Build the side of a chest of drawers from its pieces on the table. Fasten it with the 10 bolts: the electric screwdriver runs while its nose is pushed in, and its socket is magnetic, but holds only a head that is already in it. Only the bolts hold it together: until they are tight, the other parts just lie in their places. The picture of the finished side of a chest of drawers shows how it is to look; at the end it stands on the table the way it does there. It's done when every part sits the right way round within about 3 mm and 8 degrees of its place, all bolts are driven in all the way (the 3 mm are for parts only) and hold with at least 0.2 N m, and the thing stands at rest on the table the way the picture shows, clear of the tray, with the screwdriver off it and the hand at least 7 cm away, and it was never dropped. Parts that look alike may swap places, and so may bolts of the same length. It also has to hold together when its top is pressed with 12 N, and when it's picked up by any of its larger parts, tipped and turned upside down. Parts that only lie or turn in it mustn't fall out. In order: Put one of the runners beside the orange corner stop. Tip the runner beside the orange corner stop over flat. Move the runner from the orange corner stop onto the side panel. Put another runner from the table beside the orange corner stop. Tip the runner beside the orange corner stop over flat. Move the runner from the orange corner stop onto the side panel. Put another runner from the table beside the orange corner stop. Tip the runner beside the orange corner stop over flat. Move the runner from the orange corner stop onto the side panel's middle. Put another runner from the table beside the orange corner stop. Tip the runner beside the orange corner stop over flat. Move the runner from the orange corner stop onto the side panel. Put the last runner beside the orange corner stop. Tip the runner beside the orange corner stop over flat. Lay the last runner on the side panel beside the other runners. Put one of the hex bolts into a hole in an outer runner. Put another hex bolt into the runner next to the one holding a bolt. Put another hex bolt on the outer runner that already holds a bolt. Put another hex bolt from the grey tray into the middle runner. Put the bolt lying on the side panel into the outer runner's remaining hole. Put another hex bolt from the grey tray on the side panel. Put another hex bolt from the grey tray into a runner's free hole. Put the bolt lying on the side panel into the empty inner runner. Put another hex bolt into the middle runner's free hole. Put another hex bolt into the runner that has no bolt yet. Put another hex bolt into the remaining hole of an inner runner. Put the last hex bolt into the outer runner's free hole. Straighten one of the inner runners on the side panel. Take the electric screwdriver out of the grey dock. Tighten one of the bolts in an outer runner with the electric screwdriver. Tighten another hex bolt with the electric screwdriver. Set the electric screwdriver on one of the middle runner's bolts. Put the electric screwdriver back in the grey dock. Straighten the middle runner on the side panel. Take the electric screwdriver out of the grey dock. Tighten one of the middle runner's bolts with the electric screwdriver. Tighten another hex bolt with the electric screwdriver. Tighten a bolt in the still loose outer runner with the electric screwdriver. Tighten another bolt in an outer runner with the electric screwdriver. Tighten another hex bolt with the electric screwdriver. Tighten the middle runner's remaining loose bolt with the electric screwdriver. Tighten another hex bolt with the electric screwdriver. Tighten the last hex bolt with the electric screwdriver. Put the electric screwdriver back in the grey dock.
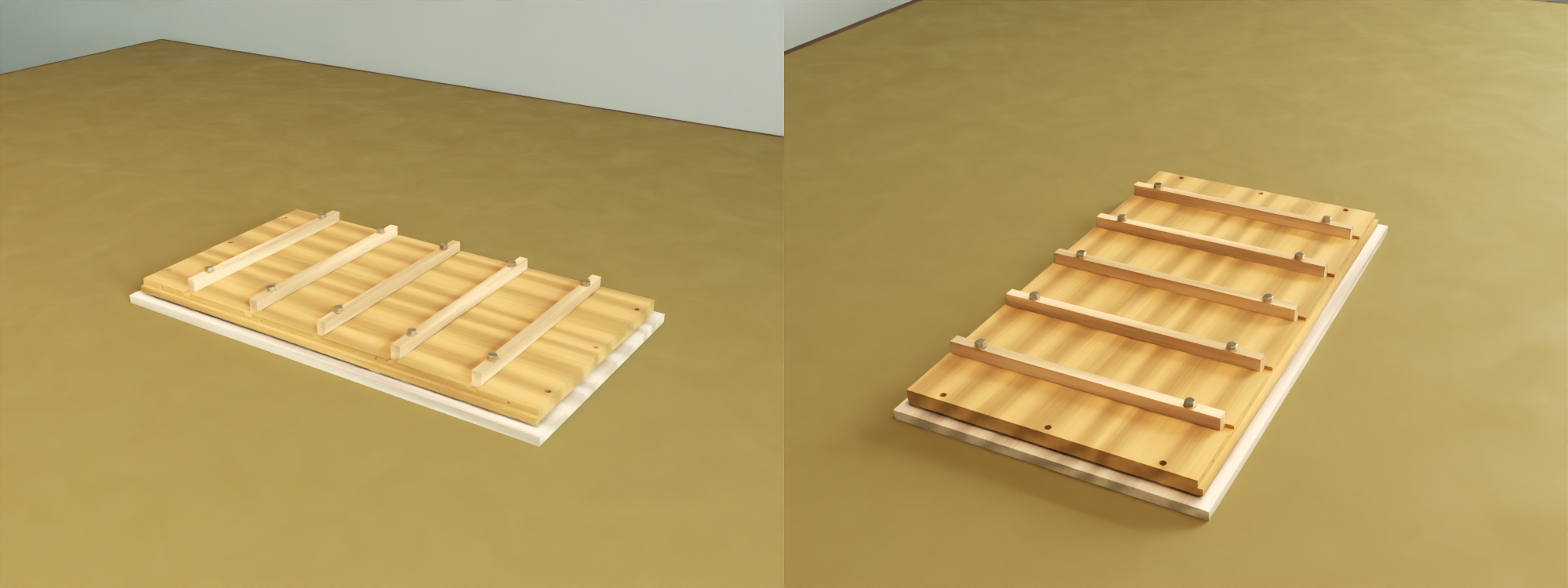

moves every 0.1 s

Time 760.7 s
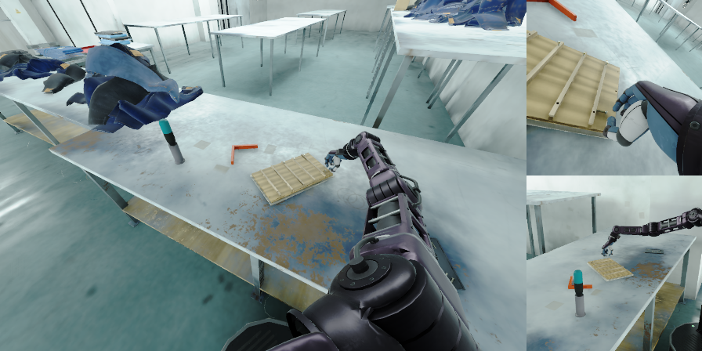C545 R571634394480597484480512597004t515527590i515551591m505536562r492534555l482533550e574585313 E466544

R489504498508495502500
R490506498508495502500
R492507498506496501500
R495506499
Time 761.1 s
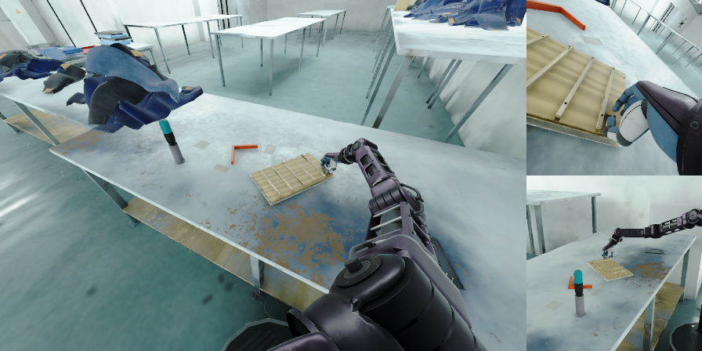C545 R567637394479598493473501596004t515527590i515551591m505536562r492534555l482533550e576589309 E466544

R497505499
R499504499501500501500
hold
hold
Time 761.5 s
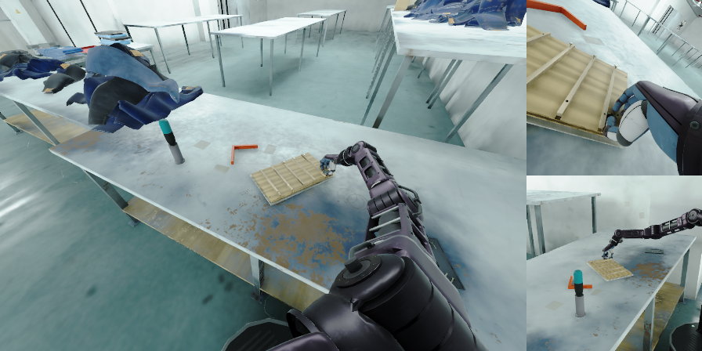C545 R567639394478597494473500596004t515527590i515551591m505536562r492534555l482533550e575590309 E466544

R499500499
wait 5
R499500499
R499501499
hold
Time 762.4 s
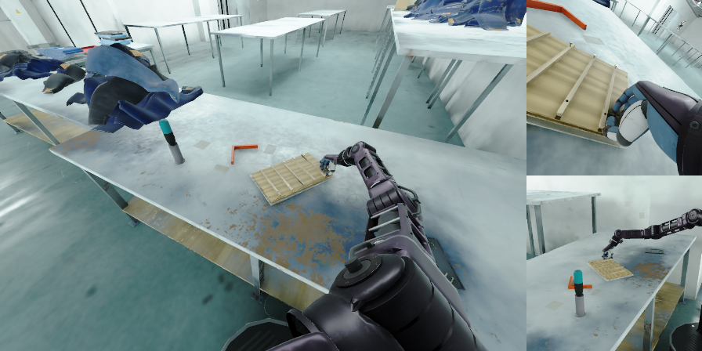C545 R567639394478597494473500596004t515527590i515551591m505536562r492534555l482533550e575590309 E466544

R500501499
Rt500502500i500498500m500500499r500500499
R499501499m500500498r500500498l500500498
Rm500500497r500500497
Ri500499500l501500498
R499501499t500501500i500499500m500500498r500500498l501501498
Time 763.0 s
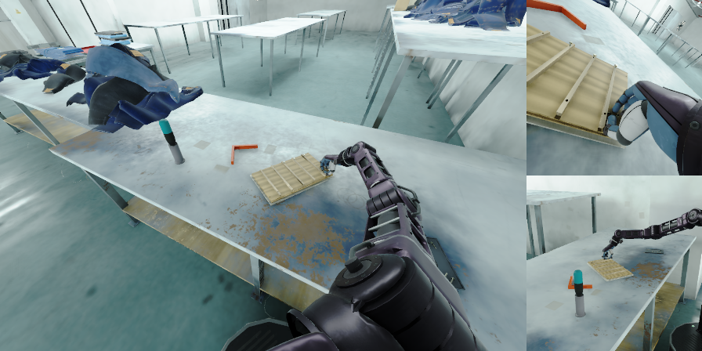C545 R567639394478597494473500596001t515529589i515549591m506536559r492534552l482533548e575590309 E466544

Rr500501498
Rt500501500i500499500
R499501499m500500499
Rt499501500i500499500
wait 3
Rt500501500i500499500
